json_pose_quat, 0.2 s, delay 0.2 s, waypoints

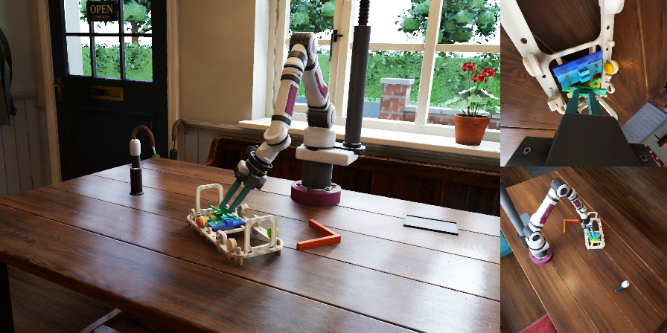R 397 -113 64, 14 -52 -84, 61 -63 49, 17. Camera 1375 488 471, -85 -46 -24, -49 87 3
{"arm": {"position": [0.397, -0.113, 0.064], "rotation": [0.281, 0.901, 0.329, -0.026], "gripper": 0.017}}

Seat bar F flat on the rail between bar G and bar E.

{"arm": {"position": [0.395, -0.112, 0.066], "rotation": [0.279, 0.902, 0.328, -0.024], "gripper": 0.007}}
